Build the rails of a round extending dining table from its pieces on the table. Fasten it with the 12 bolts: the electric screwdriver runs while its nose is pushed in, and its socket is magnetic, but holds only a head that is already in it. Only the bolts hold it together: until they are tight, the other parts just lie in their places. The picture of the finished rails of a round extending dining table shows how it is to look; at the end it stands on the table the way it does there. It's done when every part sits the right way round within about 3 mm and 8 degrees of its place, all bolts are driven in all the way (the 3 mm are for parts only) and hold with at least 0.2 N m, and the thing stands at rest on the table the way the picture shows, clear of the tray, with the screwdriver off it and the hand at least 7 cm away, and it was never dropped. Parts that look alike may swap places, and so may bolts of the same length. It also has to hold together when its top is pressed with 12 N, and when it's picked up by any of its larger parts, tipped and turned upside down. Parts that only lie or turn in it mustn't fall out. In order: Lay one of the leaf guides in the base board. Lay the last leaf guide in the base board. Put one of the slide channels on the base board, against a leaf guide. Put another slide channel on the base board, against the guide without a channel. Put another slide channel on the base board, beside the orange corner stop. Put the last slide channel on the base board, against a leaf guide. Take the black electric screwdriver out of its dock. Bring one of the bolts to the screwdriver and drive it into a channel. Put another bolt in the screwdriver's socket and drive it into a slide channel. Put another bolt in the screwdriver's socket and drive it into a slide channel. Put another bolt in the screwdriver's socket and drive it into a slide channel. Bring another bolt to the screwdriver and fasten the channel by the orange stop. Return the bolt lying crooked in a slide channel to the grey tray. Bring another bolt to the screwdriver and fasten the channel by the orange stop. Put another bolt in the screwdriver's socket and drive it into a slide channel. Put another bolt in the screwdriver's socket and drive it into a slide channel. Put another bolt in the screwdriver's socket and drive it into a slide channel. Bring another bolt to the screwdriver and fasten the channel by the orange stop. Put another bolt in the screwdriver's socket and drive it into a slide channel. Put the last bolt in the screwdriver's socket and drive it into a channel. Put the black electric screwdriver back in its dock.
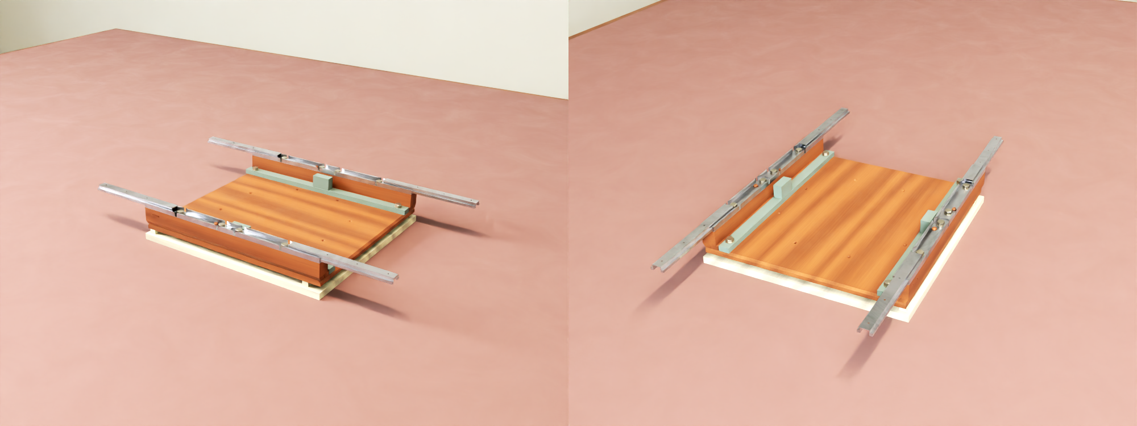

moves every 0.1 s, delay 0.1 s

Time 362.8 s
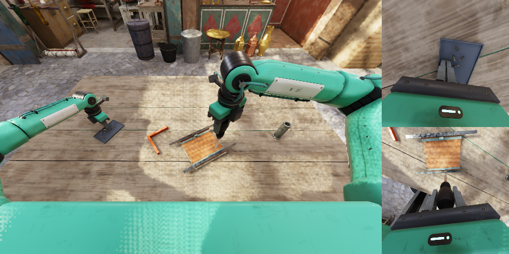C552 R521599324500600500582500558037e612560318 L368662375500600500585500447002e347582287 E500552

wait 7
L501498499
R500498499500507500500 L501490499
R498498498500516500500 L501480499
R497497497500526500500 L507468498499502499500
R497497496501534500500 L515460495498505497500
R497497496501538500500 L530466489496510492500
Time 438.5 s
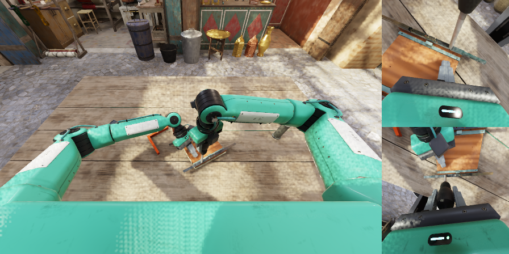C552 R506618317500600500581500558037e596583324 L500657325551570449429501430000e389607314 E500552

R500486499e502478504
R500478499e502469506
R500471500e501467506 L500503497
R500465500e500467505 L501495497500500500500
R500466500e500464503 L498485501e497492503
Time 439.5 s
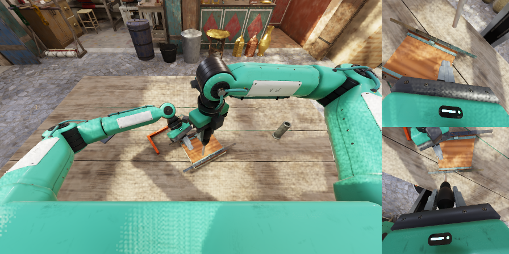C552 R506598316500600500581500558037e597557327 L490645333550571450430499428000e380598314 E500552

R500499499 L447498520499490513514
L445501519500488515507e474478490
L447503518501487515500
L448504518501487515500
L449505517501486514504
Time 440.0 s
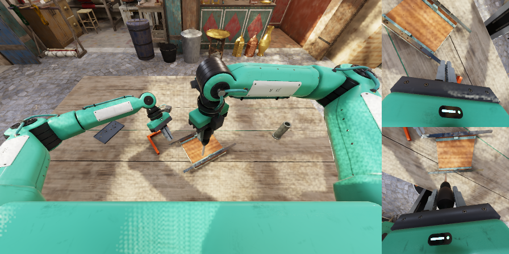C552 R506599316500600500581500558037e597557327 L466645343542581459446485417004e369589310 E500552

L449503517502486514500
L448503517502486514503
L446504518502485514500e484485489
L447503518503485513500
L447502517504485512500
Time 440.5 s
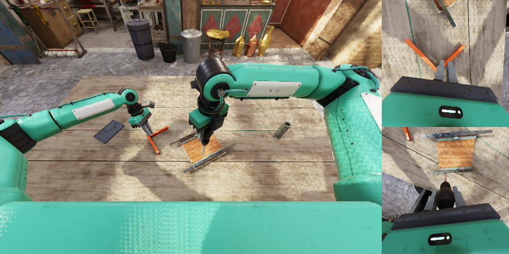C552 R506599316500600500581500558037e597557327 L438647353530591470474478406008e358582302 E500552

L447501517504485512500
L447501517504484511500
L447501518505484511504e490490490
L448502519505484511500
L450502520506484510500
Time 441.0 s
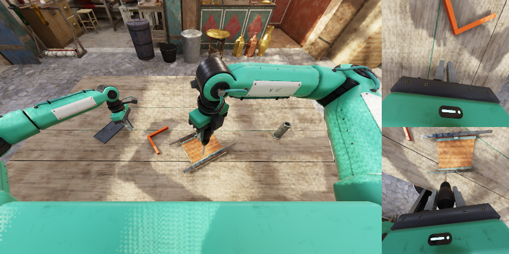C552 R506598316500600500581500558037e597557327 L407649364515598485510484402012e350575294 E500552

L449502519506484510500
L450503518506484509500
L453506516506485508500
L464511511505489506506e498500498
L482515505503494504500
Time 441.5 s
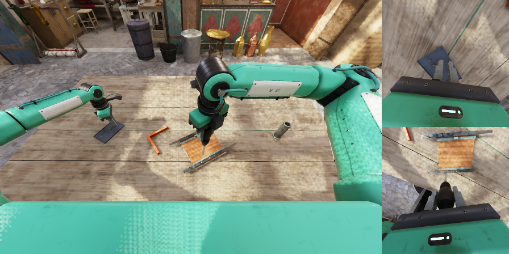C552 R506598316500600500581500558037e597557327 L383651373503600497537496407012e347575290 E500552

L495513501502498502497
hold
L501500499
hold
L501499499
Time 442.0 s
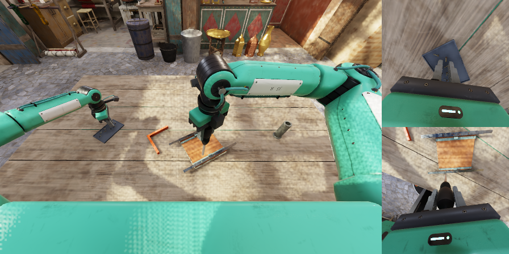C552 R506597316500600500581500558037e597556327 L378655375500600500542500409015e347574290 E500552

hold
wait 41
L501499499500501500503
L505504500500507500500
L508510501500512500496
L507512501500511500500
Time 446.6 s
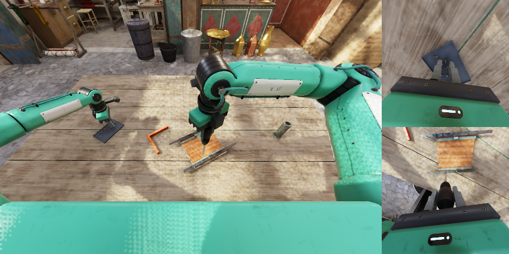C552 R506597316500600500581500558037e597556327 L379657375500600500535500406018e348575291 E500552

L503509501501506500500
L502505500
L501502499
L501501499
hold
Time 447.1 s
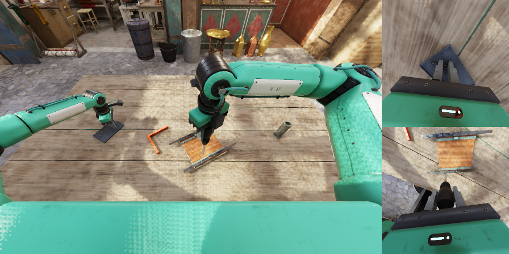C552 R506597316500600500581500558037e597556327 L380661376500600500528500404013e349577292 E500552

L501499499500500501487
hold
L501499499500500500500
hold
hold
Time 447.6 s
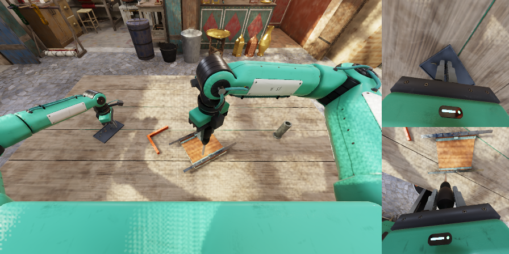C552 R506597316500600500581500558037e597556327 L380661376500600500528500404006e349577292 E500552

L504499500
L508499501
L511498502
L510498502
L506498501
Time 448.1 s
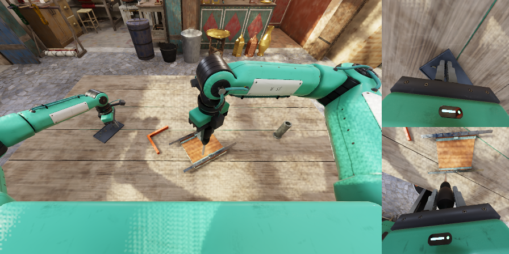C552 R506597316500600500581500558037e597556327 L383661376500600500528500404006e350577293 E500552

L502498499500500500515
L501498499500500500504
L500498499
L498499499
L496499498
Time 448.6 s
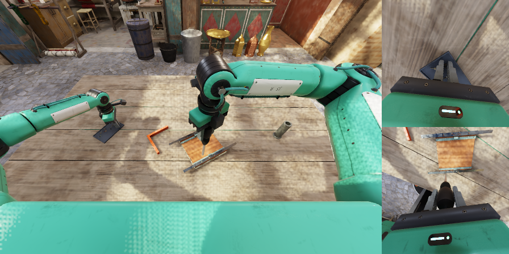C552 R506597316500600500581500558037e597556327 L384660377500600500528500404010e350577294 E500552

L495499497
L495499496
L495499496
L496499497
L498499498
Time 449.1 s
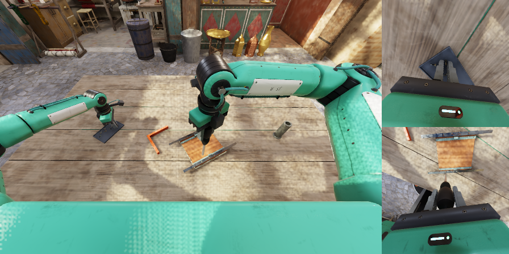C552 R506597316500600500581500558037e597556327 L381661376500600500528500404010e349577292 E500552

hold
hold
L500499499500500500490
hold
hold
hold
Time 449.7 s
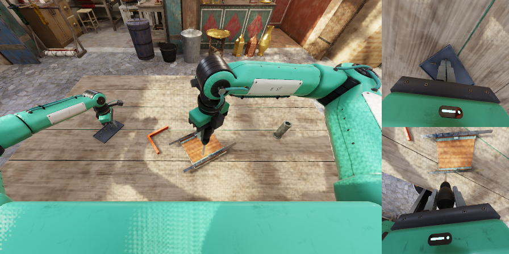C552 R506597316500600500581500558037e597556327 L380661375500600500528500404001e349577292 E500552

hold
hold
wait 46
R500498504500504500500 L501493499
R498499512500511500500 L501483498500501500500
R496498522500519500500 L506473497502509499500
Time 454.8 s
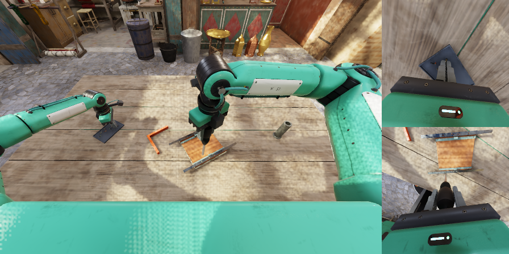C552 R506597317500600500583500556037e597556327 L380660375500600500528500404002e349577292 E500552

R494497531500526500500 L515467495504522497500e493487493
R493497537500530500500 L523473494507534495500
R492498540500532500500 L529486493509542495500
R492499540501533500500 L532496493511546496500
R493498540501533500500 L533498493513547497500e496500493
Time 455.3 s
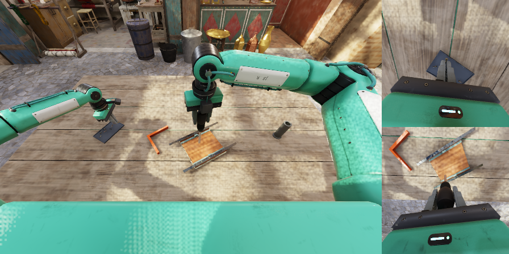C552 R502597334500600499599500513037e594556328 L388648373507599508484509402002e345573287 E500552

R493498538501533500500 L533499491514547498500
R493498537501532500500 L533499491516546499500
R493498531501527500500 L533499492518546501500
R495498523501520500500 L532498492519545503500
R498498513501511500500 L533497492520545504500e499501497
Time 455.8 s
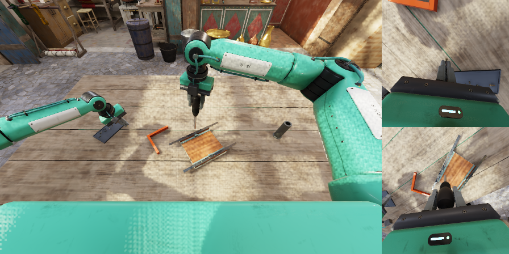C552 R499597354500600499591499458037e588555330 L405648369522595522418530452002e342574282 E500552

R501497505500504501500 L532497491521544505500
R501498500500501501500 L532497491522543507500
L531497492523541508500
L531496493525541509500
R501498499 L531496492527540510500e500501501
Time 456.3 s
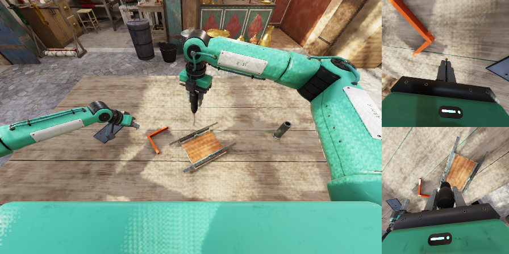C552 R498598357500600499586500449037e586555331 L422648365536587535410523537002e342575280 E500552

L532496491528539511500
L532495492529538512500
L532496492529536513500
L531497492530535515500
L531496492531533516500
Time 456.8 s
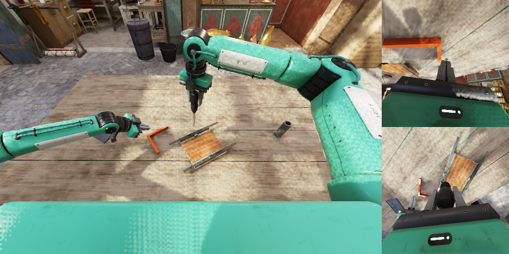C552 R498597358500600499586500449037e586554331 L440645361549573548463468587002e343577281 E500552

L532496491533532516500
L531496491534531517500
L532497491534529518500
L531497491535527519500
L530497491536525519500
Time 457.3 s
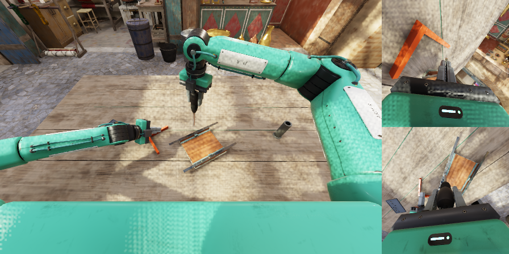C552 R498597358500600499586500449037e586554331 L454644357558559556521423560002e345582284 E500552

L530497491537524520500
L530496492538522521500
L530495492539521522500e514518511
L531495491539519523500
L532495491540517523500
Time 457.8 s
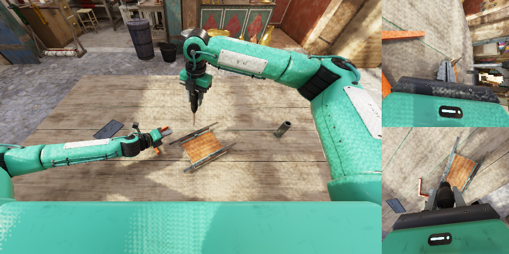C552 R498597358500600499586500449037e586554331 L470643353566541563562423485002e351592287 E500552

L532495490540515523500
L531495492538513523500
L530495495536510522500
L530496503527507516500
L529496513515504509500
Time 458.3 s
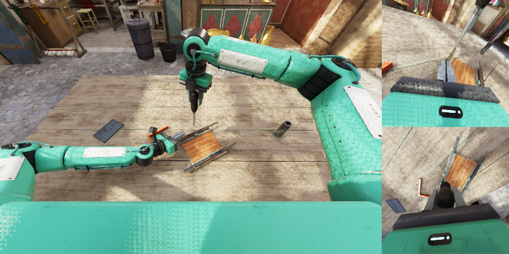C552 R498597358500600499586500449037e586554331 L486641349570522568571485432002e361600295 E500552

L524497517506502504500
L518498516e519499518
L512498511
L507499506
hold
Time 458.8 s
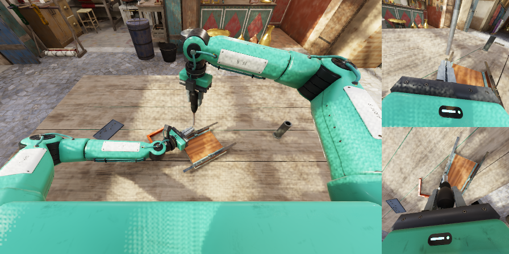C552 R498597357500600499586500449037e586554331 L497640357571518568569500428002e371602305 E500552

hold
L500498499
hold
hold
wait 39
L500495499
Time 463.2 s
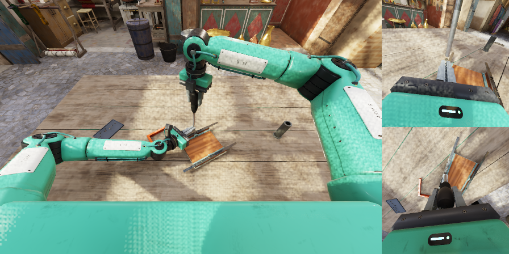C552 R498597357500600499586500449037e586554331 L498640357571518568569500428002e371602305 E500552

L500492499500499499500
L500493500
hold
L500498499
L500498498
L501498497
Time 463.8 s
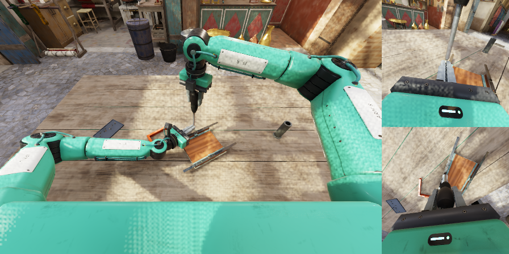C552 R498597357500600499586500449037e586554331 L497638357570518569570500429002e371601305 E500552

hold
L502498499
hold
L500497500
hold
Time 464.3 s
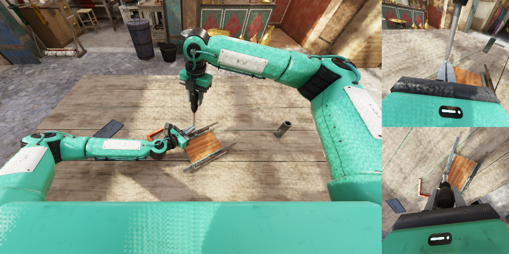C552 R498597357500600499586500449037e586554331 L498638357570518569570500429002e371601305 E500552

hold
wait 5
L500499499
R500500499500499500500
R500500499500491500500
R500499498500481500500
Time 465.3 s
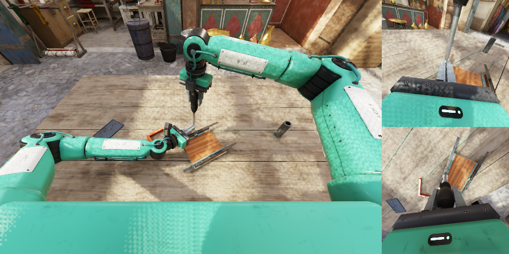C552 R498597358499600499587500450037e586554331 L497638357570518569570500428002e371601305 E500552

R500499498500475500500 L501499498
R500498498500473500500
R501498499500473500500
R501498499500474500500
R501498499500474500500
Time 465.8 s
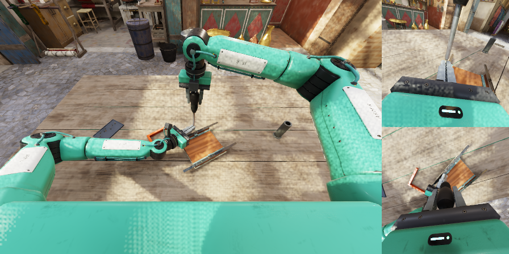C552 R497597357500600499599500489037e586555331 L498638357570518569570500428002e371601305 E500552

R500498499500474500500
R500498498500474500500
R499499498500474500500
R500499498500474500500
R500498499500475500500
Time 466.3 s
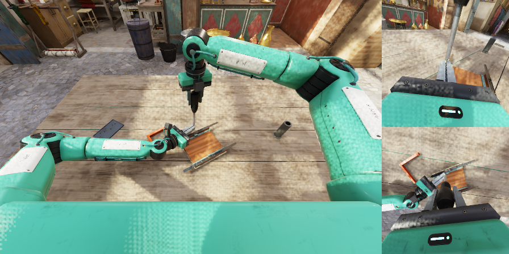C552 R497597357500600499593500536037e585555331 L497638357570518569570500428002e371601305 E500552

R501498499500484500500
hold
hold
hold
hold
hold
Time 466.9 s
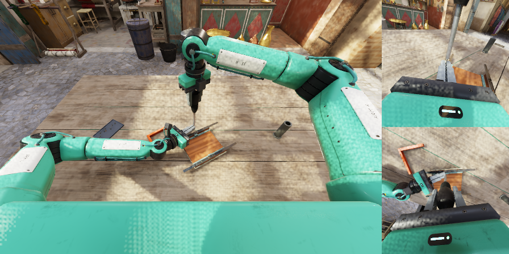C552 R497597357500600499582500557037e585555331 L497638357570518569570500428002e371601305 E500552

L501498500
hold
L501497499
R500499498500501500500 L501497498
R500499499500509500500
R500499499501519500500 L502498499
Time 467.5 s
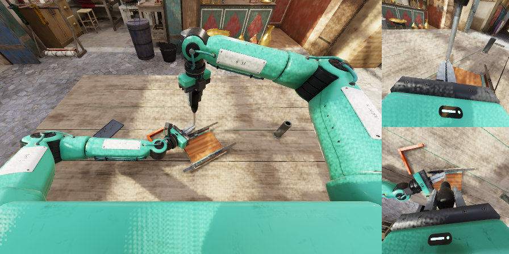C552 R497597357501600499583500556037e585555331 L498638357570518569570499429002e371601305 E500552

R500500499501525501500
R501500499500527501500 L501498499
R501499499500526501500
R500499499500526500500
R500499499500526500500 L500498499
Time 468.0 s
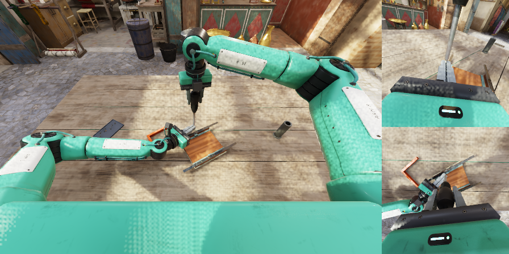C552 R497597357500600499599500514037e585555331 L498638357570518569570500429001e371601305 E500552

R501499499500526500500 L500498499
R501499498501526501500
R501499498501526500500
R500499498500526500500
R500499498500525500500
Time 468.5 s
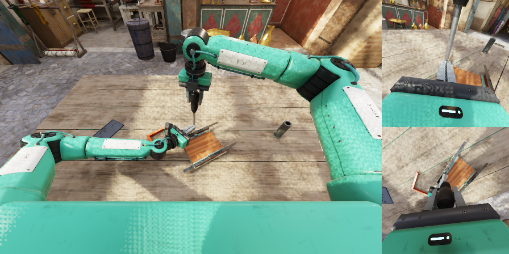C552 R497597357500600499592500462037e586555331 L498637357570518569570500428002e371601305 E500552

R500499498500517500500
hold
hold
hold
hold
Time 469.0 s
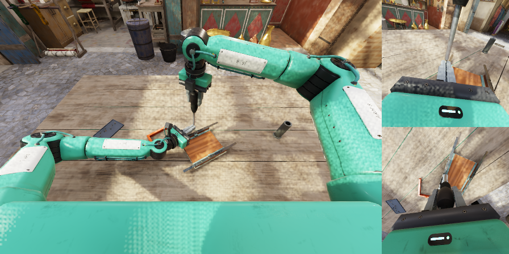C552 R497597357500600500586499448037e586554331 L498637357570518569570500428002e371601305 E500552

hold
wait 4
L500500499
R501499499 L500501499500500500515
L501500499500500500509
L501499499
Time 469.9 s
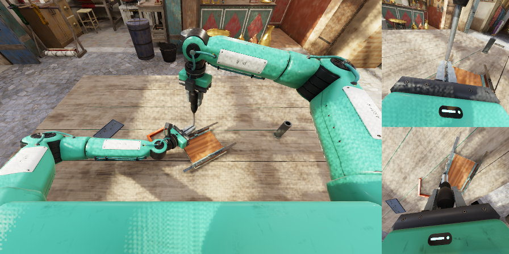C552 R498597357500600499586499449037e586555331 L498638357570518569570500428015e371601305 E500552

hold
hold
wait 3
L497498495
L490496488
L483498484496500504503
